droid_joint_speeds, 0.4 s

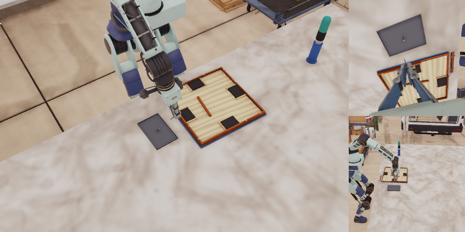R joints 53 51 39 95 -25 49 -93, 512 -172 79, 1 21 -98, -100 8 1, 5. Torso joints 344. Base. Camera 1214 -636 1099, -53 34 -78, 56 83 -1

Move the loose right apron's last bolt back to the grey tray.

[-0.21, -0.01, -0.24, -0.15, -0.31, 0.00, 0.05, 1.00, 0.000, 0.000, 0.000, 0.000]
